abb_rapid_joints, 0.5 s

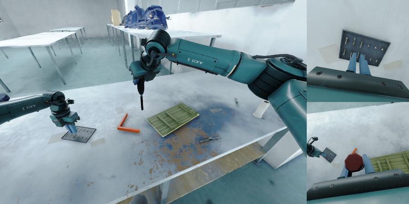R joints 101 21 -84 87 -106 69 41, 591 5 1063, 57 31 -76, 48 -88 0, 30. L joints 88 42 -109 58 -80 72 0, 575 373 797, -1 0 -100, -25 -97 0, 10. Torso joints 332. Base. Camera 117 -9 1277, 82 -8 -57, -10 -99 0
T_ROB_R: MoveAbsJ [100.7,21.3,-83.8,87.0,-105.8,69.2,41.1], vmax, fine, tool0;
T_ROB_R: g_MoveTo 29.6;
T_ROB_L: MoveAbsJ [88.3,42.3,-109.1,57.8,-80.2,72.5,-0.3], vmax, fine, tool0;
T_ROB_L: g_MoveTo 10.2;
Set_torso [332.3];
Set_base [0.0,0.0,0.0];

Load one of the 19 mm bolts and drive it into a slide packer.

T_ROB_R: MoveAbsJ [100.7,21.4,-83.8,87.1,-105.8,69.2,41.1], vmax, fine, tool0;
T_ROB_R: g_MoveTo 0.2;
T_ROB_L: MoveAbsJ [87.7,42.1,-109.1,57.7,-80.5,71.9,-0.4], vmax, fine, tool0;
Set_base [0.1,-0.2,0.0];
